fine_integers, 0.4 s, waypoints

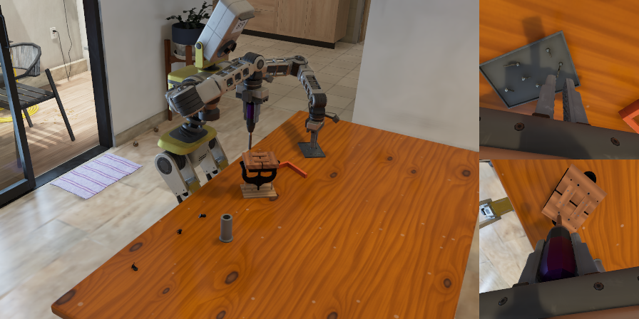R 326 -160 310, 0 1 -100, 100 -6 0, 32. L 423 262 58, 0 0 -100, 7 -100 0, 12. Base. Camera 1086 -1568 993, -44 77 -47, 86 51 3
32631,-16020,31009,-22813,-21554,-116,3215,42312,26232,5825,31392,1090,-25,1175,0,0,0

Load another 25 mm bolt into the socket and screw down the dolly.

32608,-15863,30839,-22811,-21554,-117,2215,42315,26232,5054,31391,1090,-22,1175,-6,2,3
